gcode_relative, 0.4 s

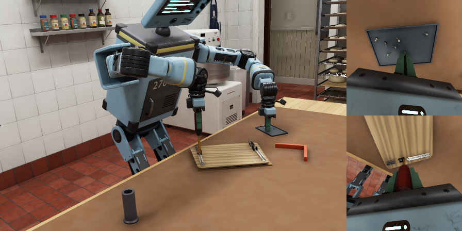R 377 -116 915, 0 1 -100, 69 -72 -1, 30. L 472 340 775, 0 0 -100, 67 -74 0, 3. Base. Camera 1174 -1157 1352, -64 71 -29, 75 65 -6

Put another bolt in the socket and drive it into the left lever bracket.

T1 G91 G1 X0.0 Y0.0 Z0.0 A0.0 B0.0 C0.0 S0.4
T2 G91 G1 X2.9 Y3.1 Z-1.1 A0.0 B0.0 C0.0 S6.7
